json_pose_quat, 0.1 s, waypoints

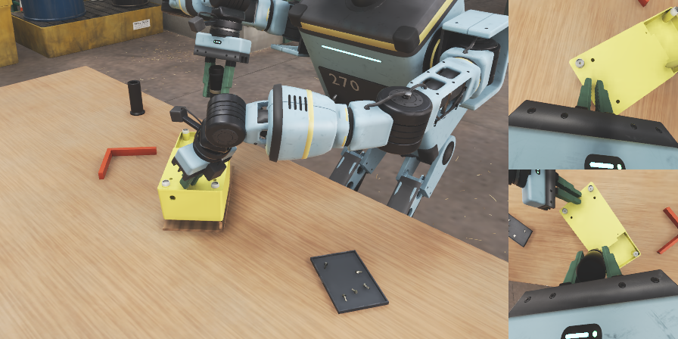R 508 -109 254, 33 11 -94, 31 -95 0, 32. L 650 -35 127, 1 -57 -82, -100 0 -1, 9. Base. Camera 1160 668 656, -61 -61 -51, -71 70 0
{"right": {"position": [0.508, -0.109, 0.254], "rotation": [0.029, -0.972, -0.155, -0.175], "gripper": 0.032}, "left": {"position": [0.650, -0.035, 0.127], "rotation": [0.208, 0.675, -0.675, 0.212], "gripper": 0.009}, "base": [0.000, 0.000, 0.000]}

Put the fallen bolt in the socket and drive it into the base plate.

{"right": {"position": [0.509, -0.109, 0.248], "rotation": [0.028, -0.972, -0.155, -0.172], "gripper": 0.000}, "left": {"position": [0.651, -0.034, 0.119], "rotation": [0.206, 0.677, -0.677, 0.202]}}
